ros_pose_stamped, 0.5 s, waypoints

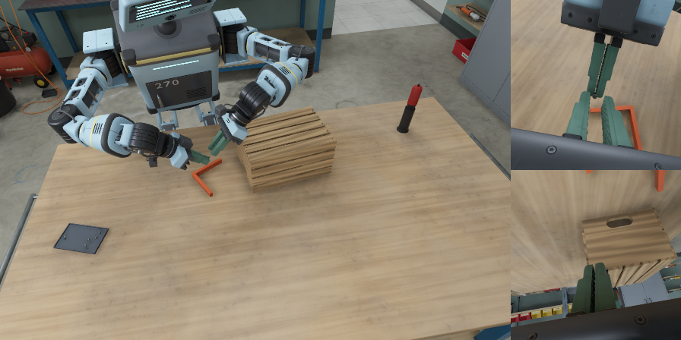R 580 8 202, -7 71 -70, -100 -9 1, 2. L 576 43 232, 6 -70 -71, -100 -9 0, 16. Base. Camera 1342 -26 931, -66 17 -73, 30 95 -4
right_pose: {position: {x: 0.5798, y: 0.0075, z: 0.2015}, orientation: {x: -0.680, y: 0.624, z: 0.286, w: 0.257}}
right_gripper: {position: 0.0018}
left_pose: {position: {x: 0.5761, y: 0.0428, z: 0.2320}, orientation: {x: 0.682, y: -0.625, z: 0.280, w: 0.256}}
left_gripper: {position: 0.0162}
base: {forward: 0.0000, left: 0.0000, turn_left: 0.000}

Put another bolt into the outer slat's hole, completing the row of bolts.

right_pose: {position: {x: 0.5798, y: 0.0075, z: 0.2017}, orientation: {x: -0.681, y: 0.623, z: 0.286, w: 0.257}}
right_gripper: {position: 0.0000}
left_pose: {position: {x: 0.5779, y: 0.0268, z: 0.2164}, orientation: {x: 0.682, y: -0.624, z: 0.282, w: 0.256}}
